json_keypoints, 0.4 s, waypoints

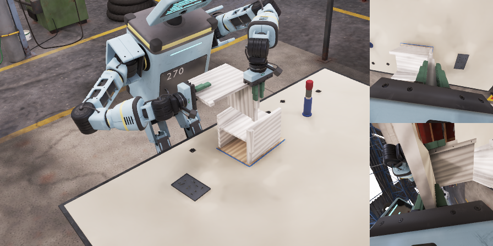R 429 -116 440, 0 100 0, 0 0 -100, 18. L 532 50 375, 0 0 -100, 0 -100 0, 19. Base. Camera 1564 -951 1272, -69 44 -57, 59 80 -10
{"right": {"points": [428.2, -235.7, 439.7, 428.7, -115.8, 459.0, 428.6, -115.7, 420.8]}, "left": {"points": [531.9, 49.7, 495.4, 531.8, 30.3, 375.4, 531.6, 69.5, 375.5]}, "base": [0.0, 0.0, 0.000]}

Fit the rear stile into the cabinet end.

{"right": {"points": [428.8, -236.0, 439.8, 429.3, -116.3, 468.8, 429.1, -115.8, 412.6]}, "left": {"points": [532.3, 49.2, 497.2, 530.9, 35.1, 377.2, 530.7, 64.4, 377.3]}, "base": [-0.1, 0.1, 0.000]}
